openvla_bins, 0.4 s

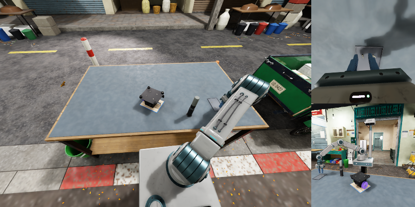R 580 18 900, -1 60 80, -97 19 -15, 31. Base. Camera 756, 0 -62 -78

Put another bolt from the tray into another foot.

129 129 129 128 128 128 72 128 128 128
